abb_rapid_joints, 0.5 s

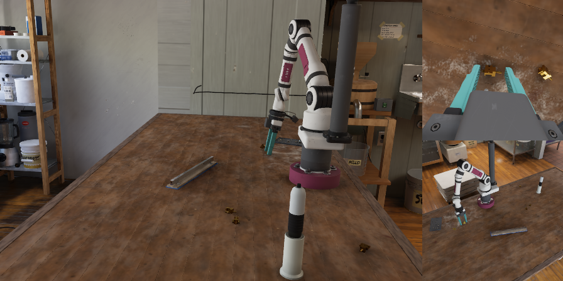R joints 72 37 124 24 23 -115, 143 -301 18, 17 3 -98, 15 -99 0, 44. Camera 251 1308 470, 8 -96 -25, -100 -9 2
MoveAbsJ [72.1,37.0,124.0,24.1,22.8,-114.6], vmax, fine, tool0;
g_MoveTo 44.0;

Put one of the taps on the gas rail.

MoveAbsJ [72.1,36.9,124.0,24.2,22.8,-114.7], vmax, fine, tool0;
g_MoveTo 6.6;
